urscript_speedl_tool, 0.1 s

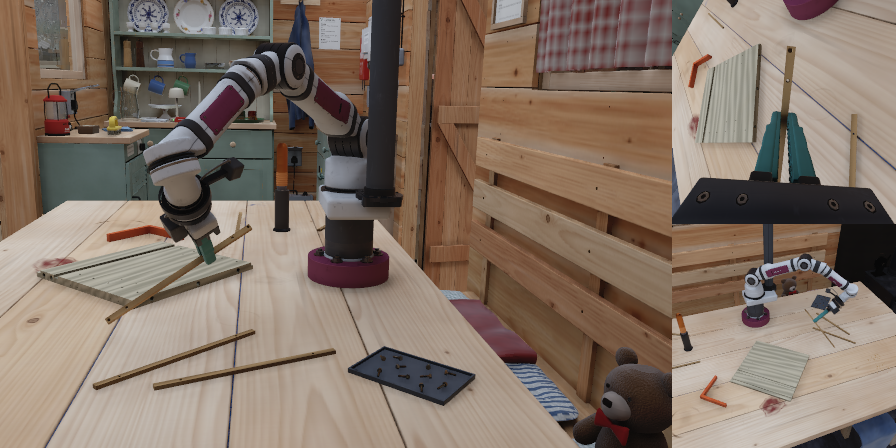R -200 264 942, 1 68 73, 64 56 -53, 8. Camera 1149, 1 22 98, 100 -2 0

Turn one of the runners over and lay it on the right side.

speedl(in_tool([-0.035, -0.089, 0.124, 0.03, 0.50, 0.93]), a=5)
rq_move(255)
